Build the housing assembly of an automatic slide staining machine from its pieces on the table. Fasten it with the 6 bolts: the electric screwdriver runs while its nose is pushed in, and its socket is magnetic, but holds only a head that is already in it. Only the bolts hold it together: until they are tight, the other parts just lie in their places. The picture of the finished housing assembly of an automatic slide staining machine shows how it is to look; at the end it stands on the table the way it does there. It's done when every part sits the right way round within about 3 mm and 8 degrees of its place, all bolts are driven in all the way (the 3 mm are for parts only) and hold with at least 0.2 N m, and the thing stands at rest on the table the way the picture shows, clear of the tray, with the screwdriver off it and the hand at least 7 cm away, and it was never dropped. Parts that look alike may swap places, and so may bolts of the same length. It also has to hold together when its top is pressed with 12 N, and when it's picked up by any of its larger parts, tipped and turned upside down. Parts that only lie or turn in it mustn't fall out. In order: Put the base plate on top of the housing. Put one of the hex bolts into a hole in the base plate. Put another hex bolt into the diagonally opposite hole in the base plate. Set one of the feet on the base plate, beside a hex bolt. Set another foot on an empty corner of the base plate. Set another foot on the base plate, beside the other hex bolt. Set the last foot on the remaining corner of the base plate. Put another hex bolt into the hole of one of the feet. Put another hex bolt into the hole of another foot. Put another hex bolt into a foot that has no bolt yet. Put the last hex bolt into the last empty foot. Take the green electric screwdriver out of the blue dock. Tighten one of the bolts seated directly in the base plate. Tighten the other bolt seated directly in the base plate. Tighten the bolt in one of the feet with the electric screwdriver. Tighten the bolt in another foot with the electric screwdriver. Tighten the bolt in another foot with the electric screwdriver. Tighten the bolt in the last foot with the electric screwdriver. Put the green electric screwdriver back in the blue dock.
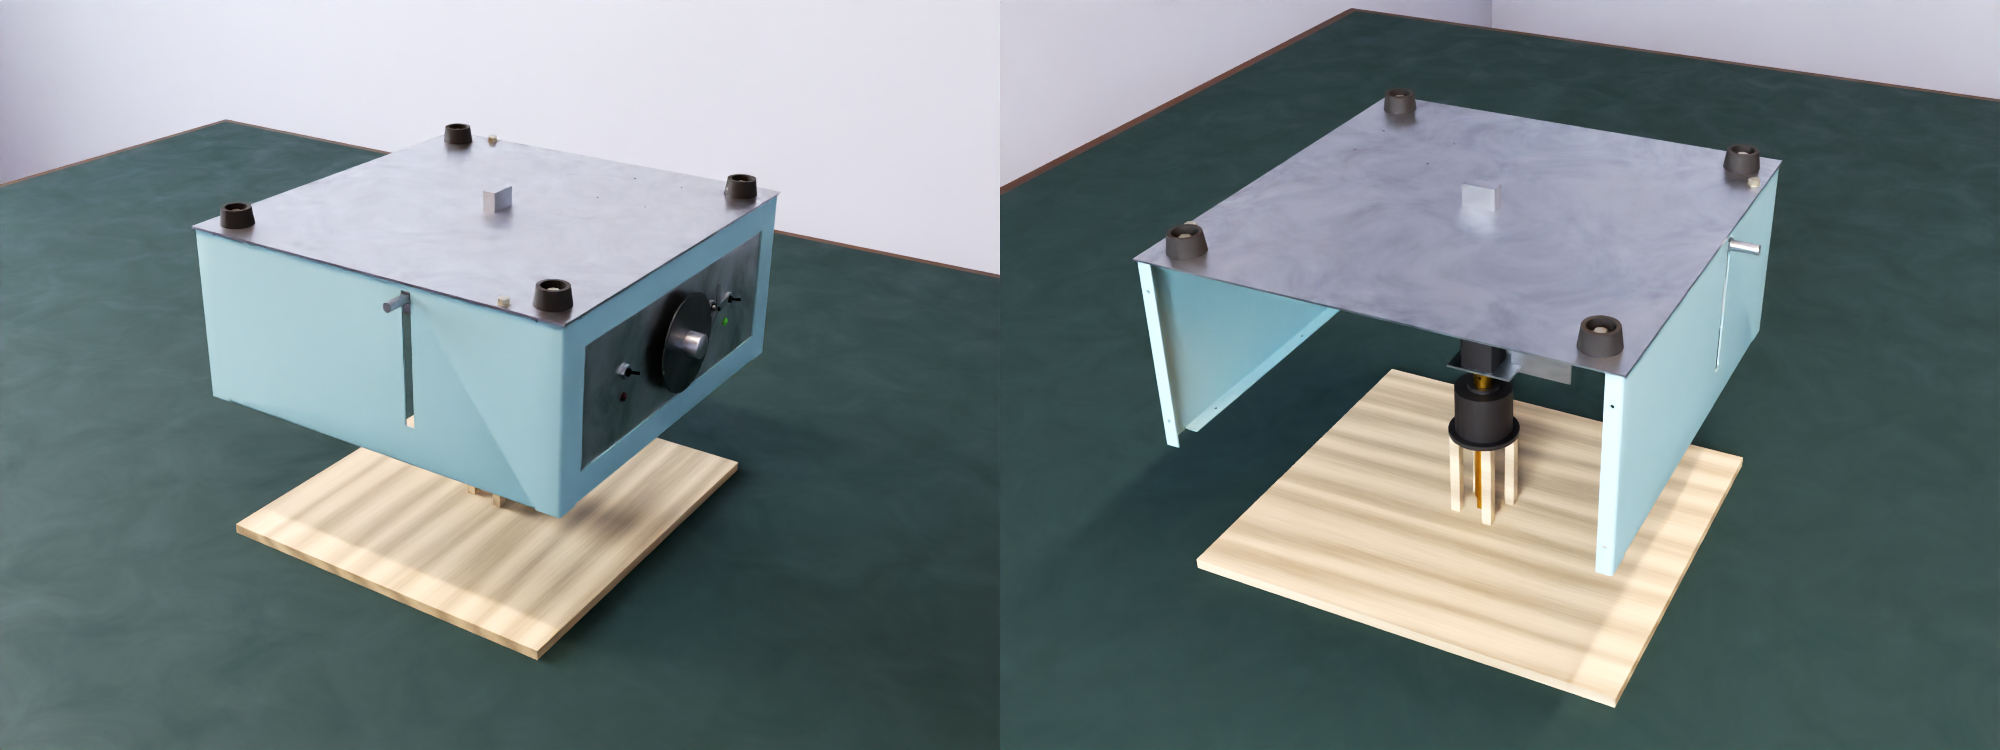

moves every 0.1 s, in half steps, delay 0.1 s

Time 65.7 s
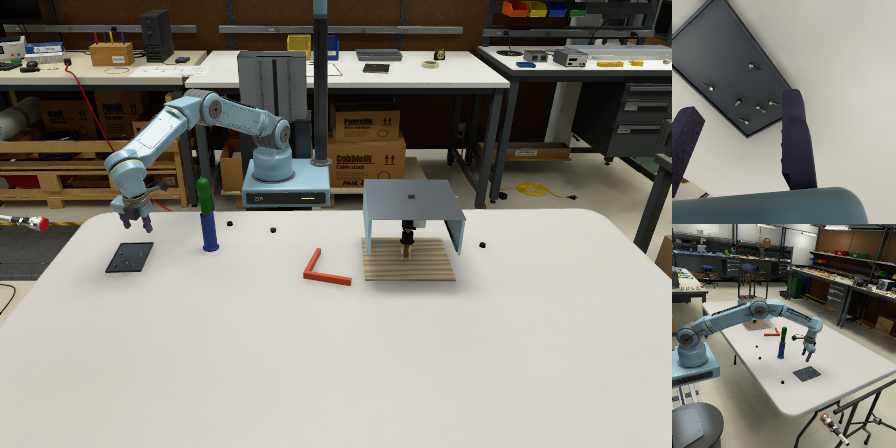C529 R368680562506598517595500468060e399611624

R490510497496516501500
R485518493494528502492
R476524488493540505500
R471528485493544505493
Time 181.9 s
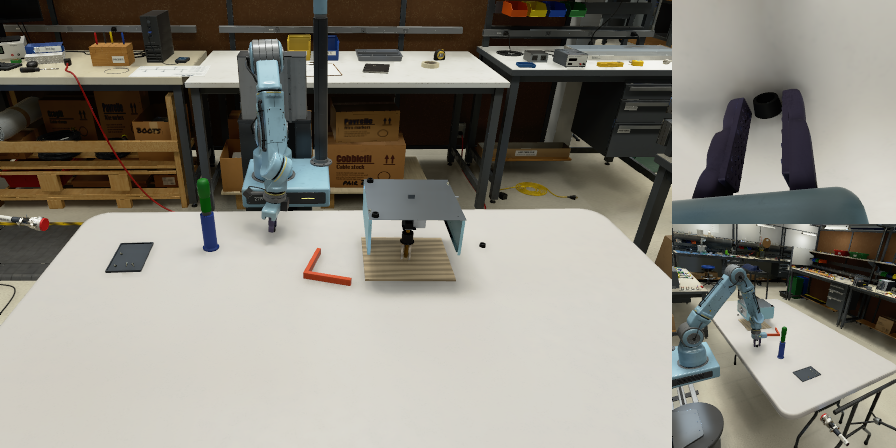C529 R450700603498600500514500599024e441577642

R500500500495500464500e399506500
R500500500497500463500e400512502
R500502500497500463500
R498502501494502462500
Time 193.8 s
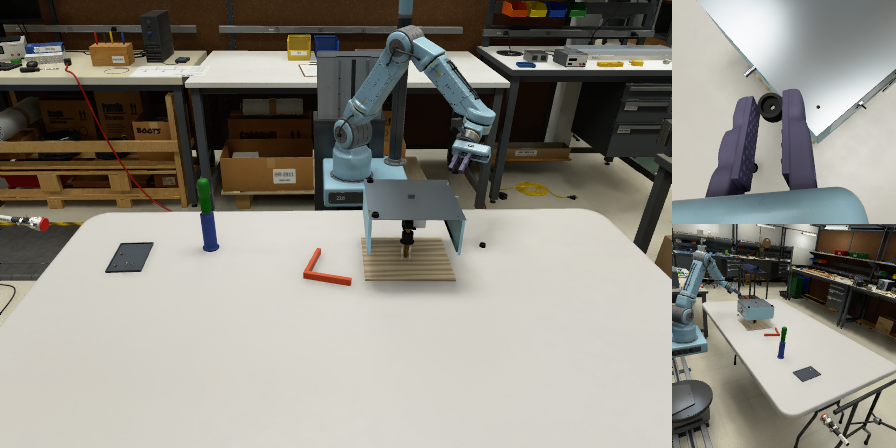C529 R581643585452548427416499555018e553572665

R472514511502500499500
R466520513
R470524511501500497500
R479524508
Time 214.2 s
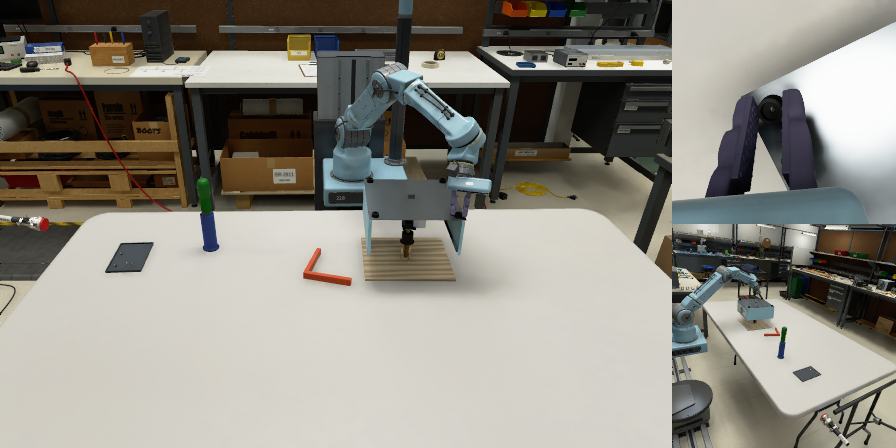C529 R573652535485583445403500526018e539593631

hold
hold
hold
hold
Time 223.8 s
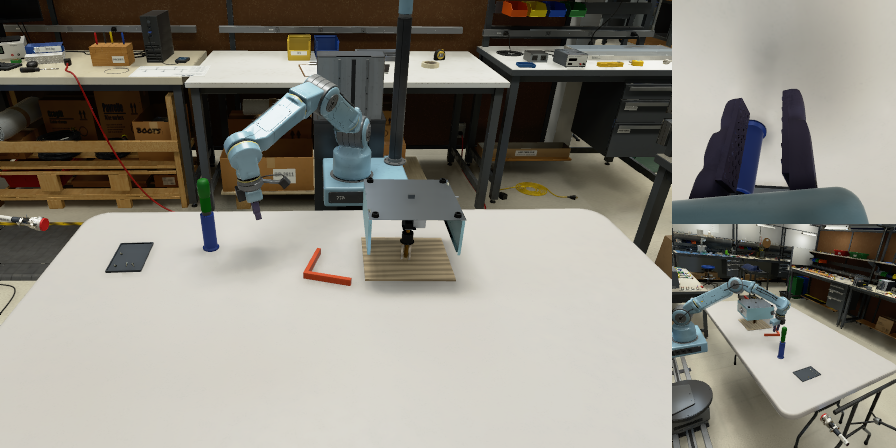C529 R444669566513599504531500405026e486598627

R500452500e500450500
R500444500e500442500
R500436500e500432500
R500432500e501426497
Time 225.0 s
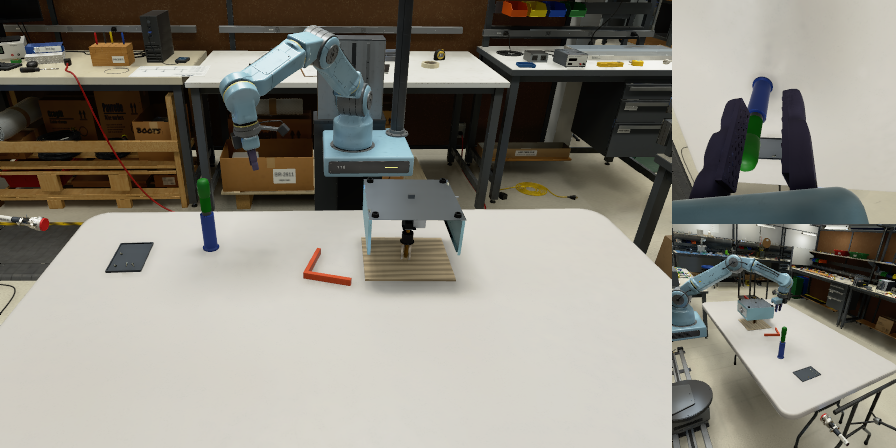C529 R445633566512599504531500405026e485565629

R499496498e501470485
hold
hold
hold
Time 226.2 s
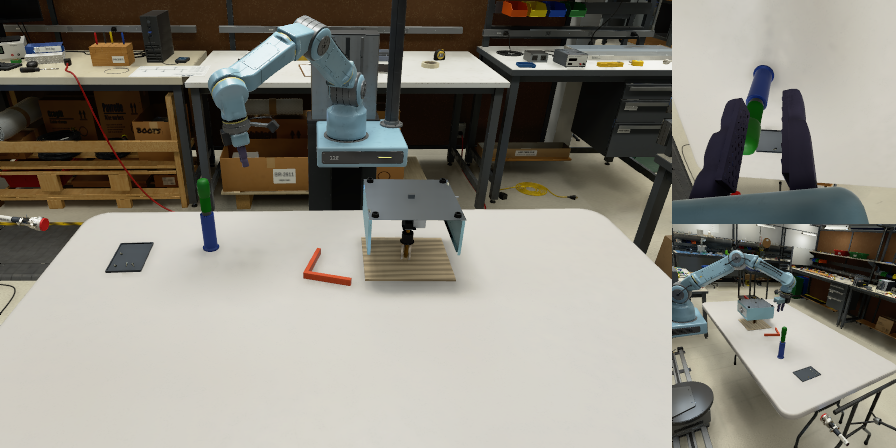C529 R434632566513599504531500405026e473562627

B500447501
B500441501
B499437500
B499435500
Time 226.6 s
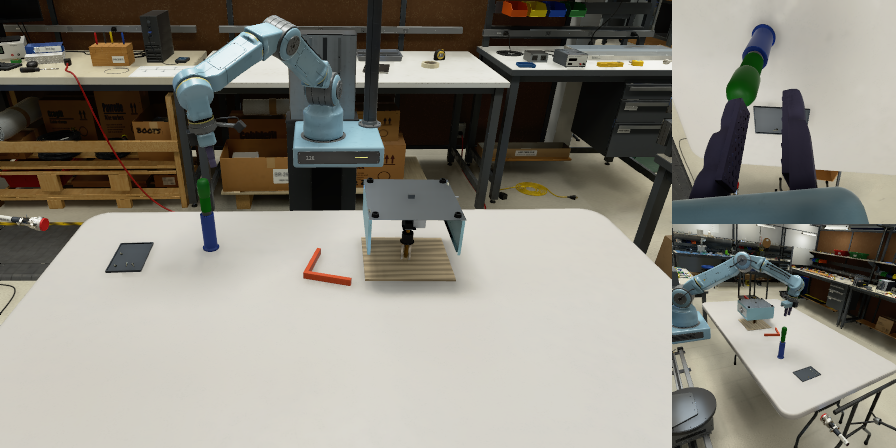C529 R410632565513599504532500405026e447562626

B500435500
B500434501
B500437501
B500438500
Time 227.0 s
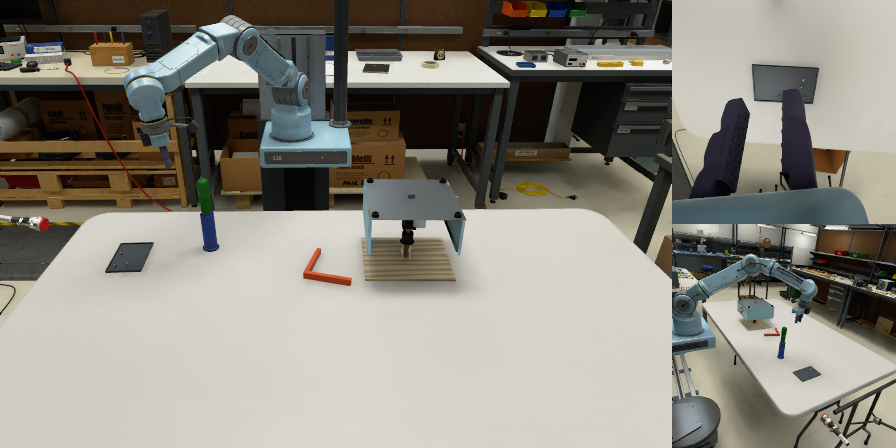C529 R381632564513599504532500405026e419562625

B500443500
B499450500
B499456501
B500464500
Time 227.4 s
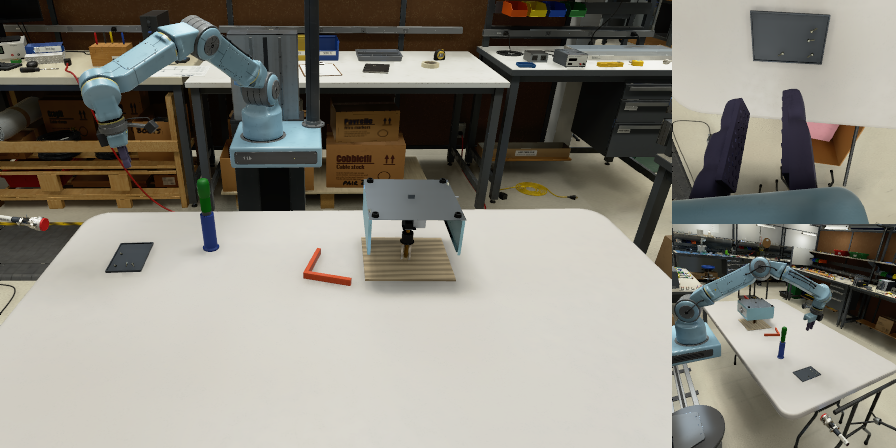C529 R357632564513599504532500405026e396562625

B500472500
B500481500
B500491500
R502500499
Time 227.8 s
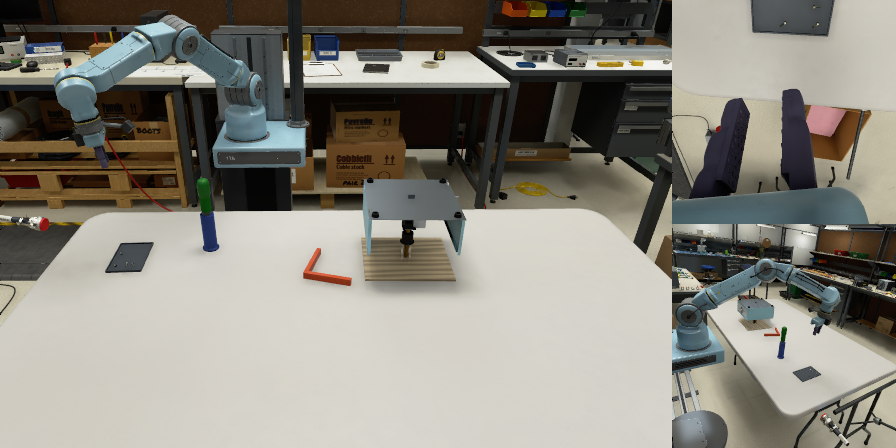C529 R346632563513599504532500405026e387562624

hold
hold
hold
hold
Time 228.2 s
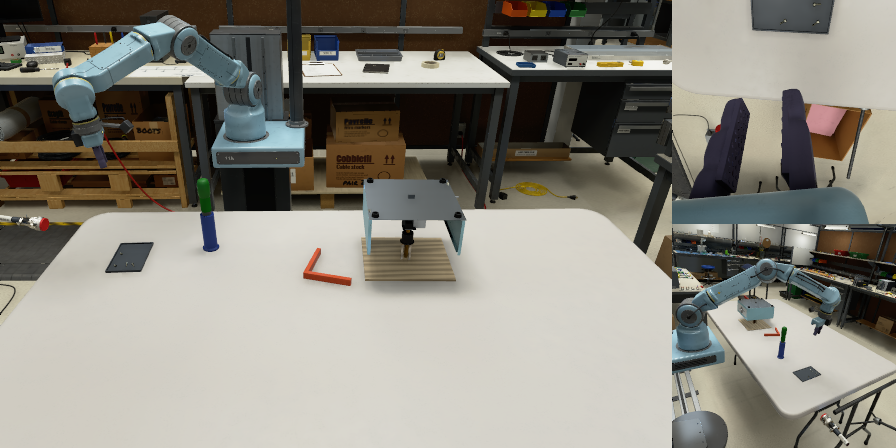C529 R346632563513599505532500405026e387562624

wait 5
R500502500
R498518501500510500500
R497542499499524503500
R496566500500536504500
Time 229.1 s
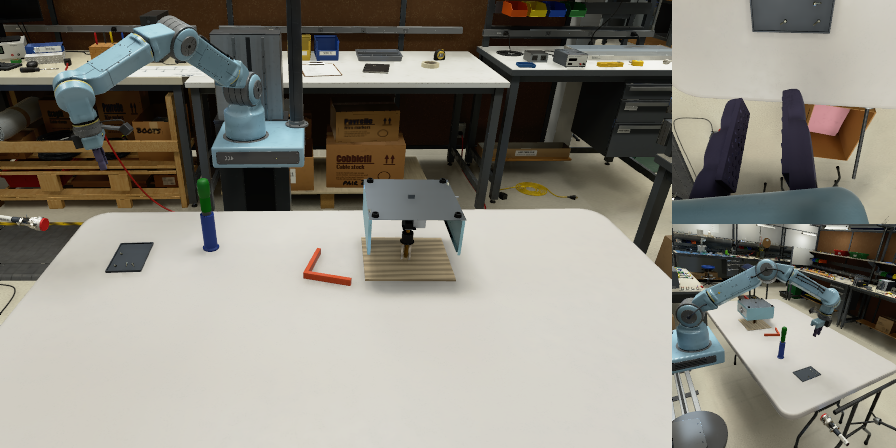C529 R346637563512599503524500403026e388563624

R496582501500546506500
R497594499500552506500
R498594494500554506500
R498596494500554506500
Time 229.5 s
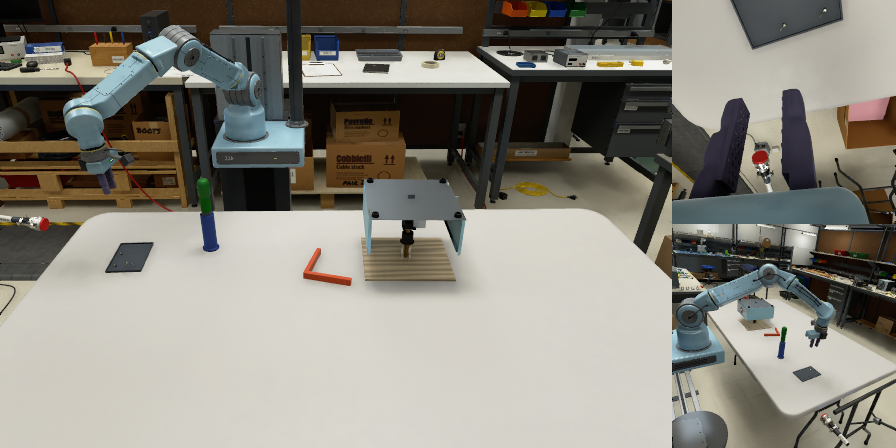C529 R345656563508600499486501401026e390571618

R498600494500554506500
R494598496503554507500
R492600497503554507500
R492594497502552506500
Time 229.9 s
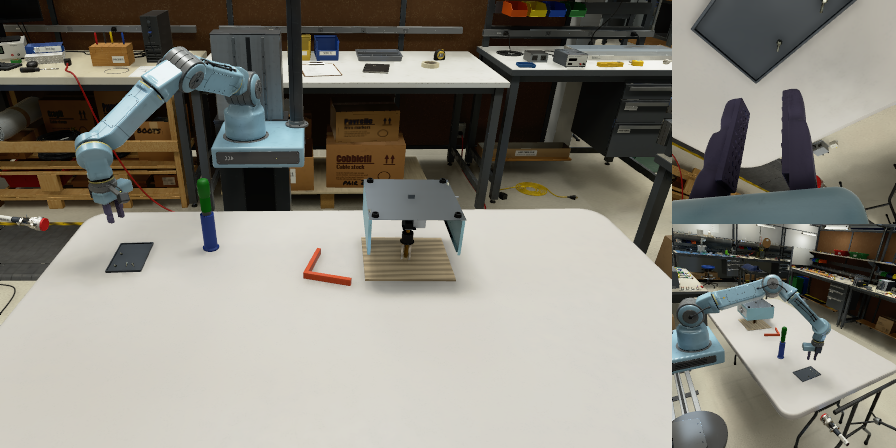C529 R344678562503600499447500415026e393585611

R495584498503548503500
R495568498503538503500
R496552500501528504500
R496528501501516502500
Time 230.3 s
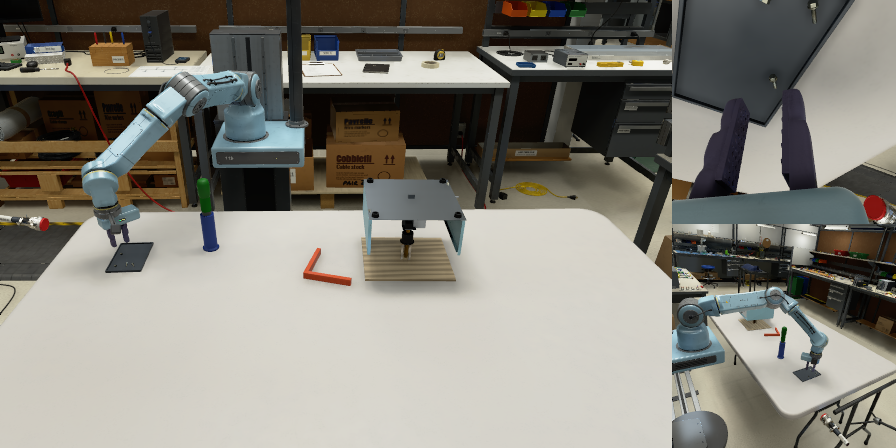C529 R343694561500600500424500435026e394598607

hold
hold
hold
hold
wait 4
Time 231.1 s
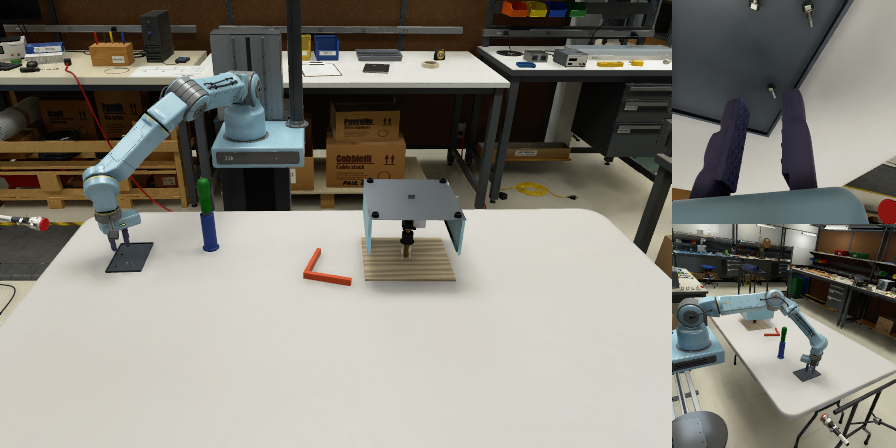C529 R343695562500600500423500436026e394599607

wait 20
R500502500500500500493
R501504502
R503506501
R503508503500502500493
R504510505
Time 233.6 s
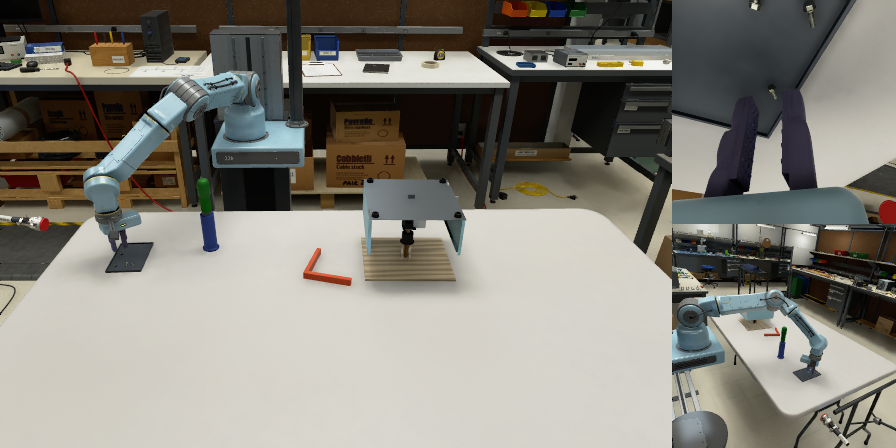C529 R343696562500600500423500437015e394600607

R504510505
R504510505
R503510503
R501510502
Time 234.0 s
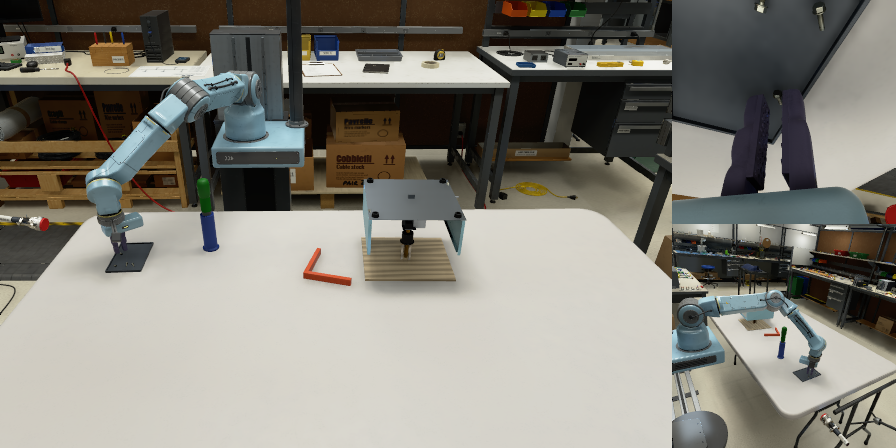C529 R344698563500600501422500437011e395601607

R500510500
R500510500
R500508500
R500508500
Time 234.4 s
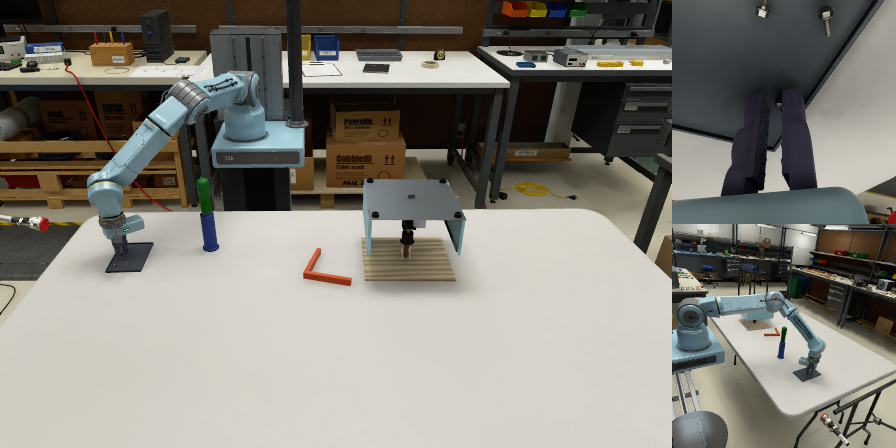C529 R344700563500600501422500437011e394602607

R500506500
R500504500
R500504500
R500506500
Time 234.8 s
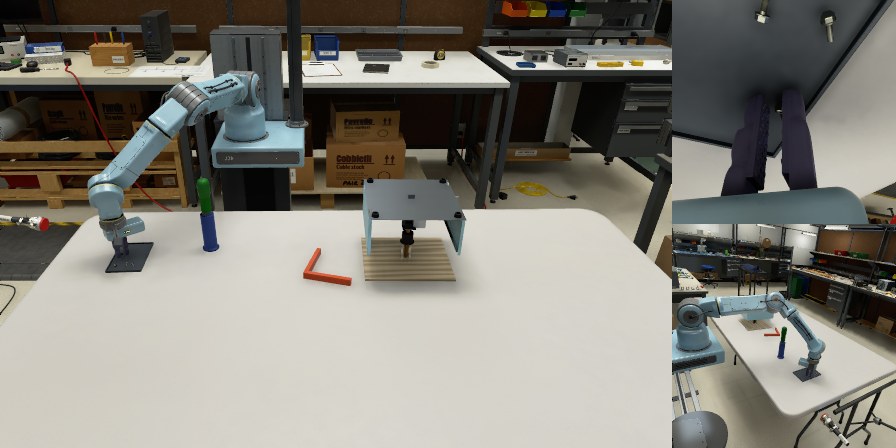C529 R344701563500600500422500437011e394603606

R500506500
R500500500
hold
hold
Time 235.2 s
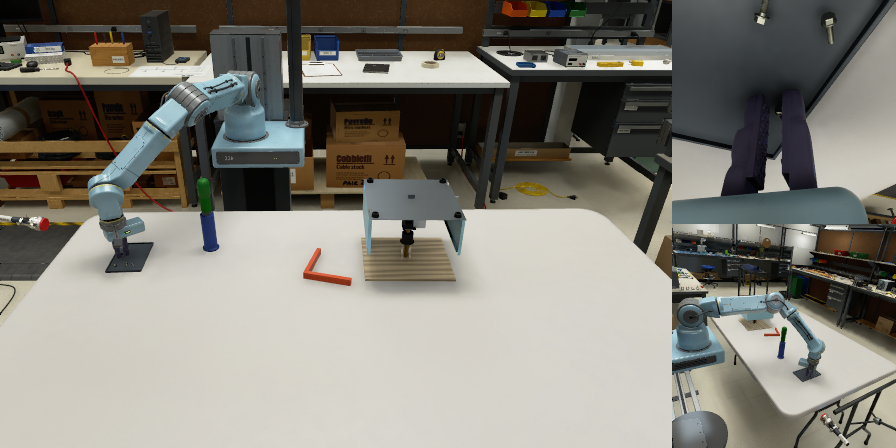C529 R344702563500600500422500437011e394603606

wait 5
R500500500500500500489
hold
hold
hold
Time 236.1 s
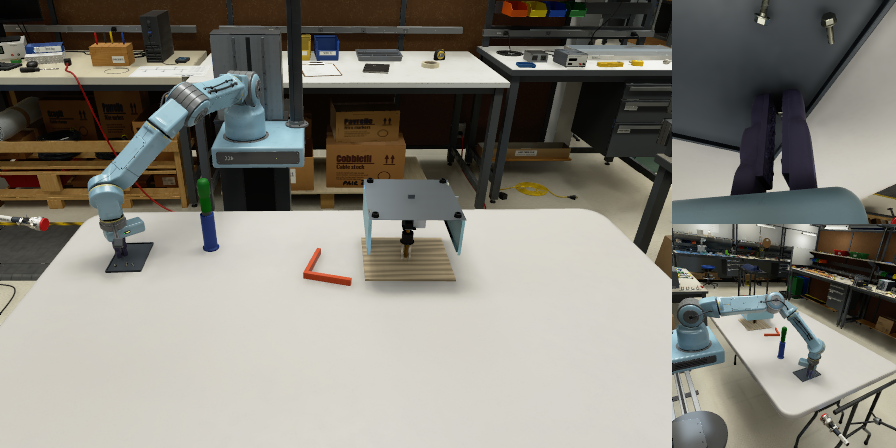C529 R344702563500600500422500437006e394603606

hold
hold
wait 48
R500496500
R500486500
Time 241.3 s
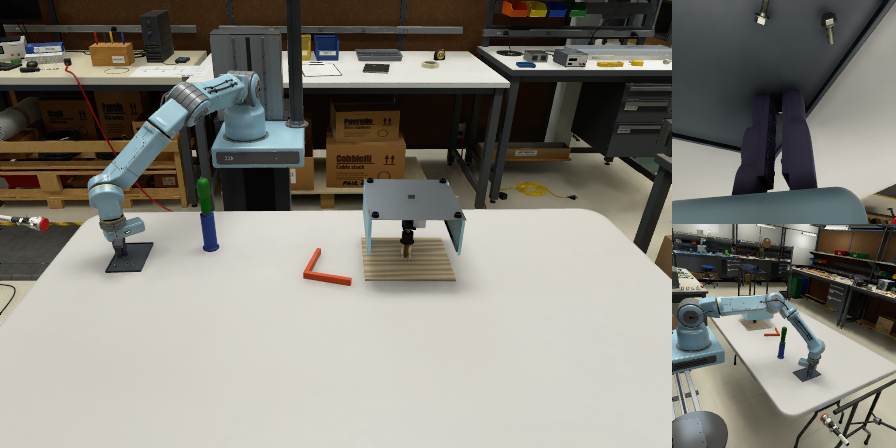C529 R344701563500600500422500437006e394603606

R500478500
R500480500
R503482497497502499500
R514474492495508498500
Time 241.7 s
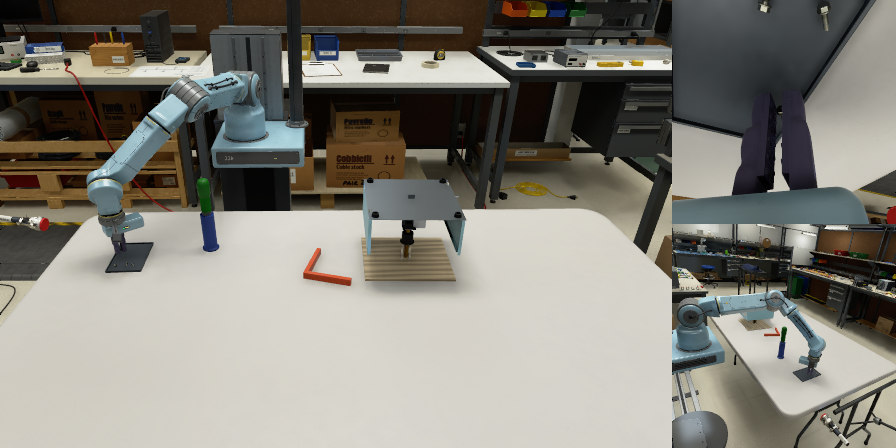C529 R344697563500600500422500438006e395599607

R529460487492516495500
R546448480486524490500
R558440473482530487500
R568434472478534487500
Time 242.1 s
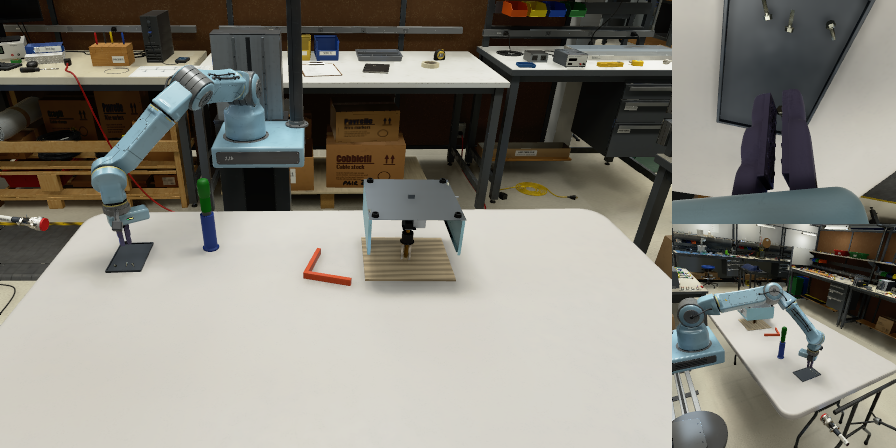C529 R354686559506599489412500452006e400588608

R571436473477534490500
R571434473476534492500
R567436472476534492500
R565438473476534492500
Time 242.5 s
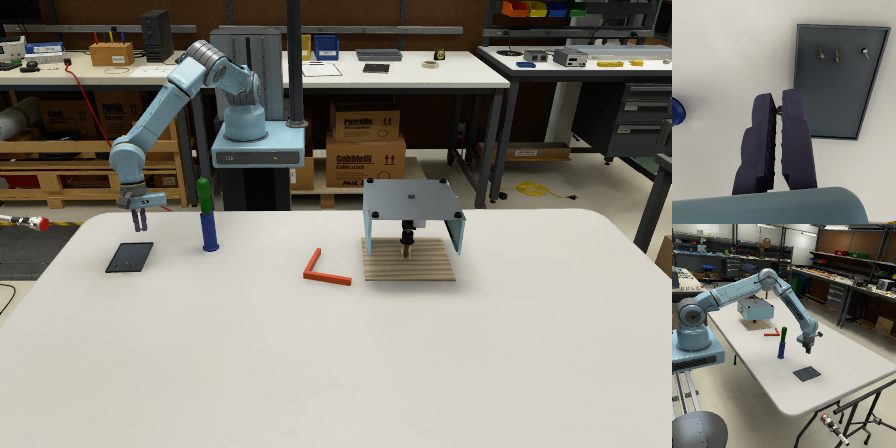C529 R369672552507595469403500477006e411573613

R565436475474536495500
R567434474474536499500
R568434476475534501500
R568440476475534501500e577462533
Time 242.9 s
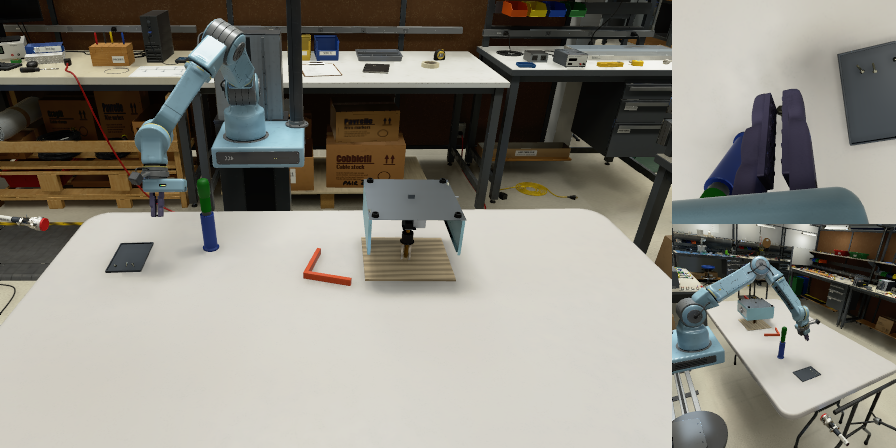C529 R384658547498587451400500503006e425561620

R572442475474536504500
R576450475474536506500
R580454474475536507500
R581462471476536509500
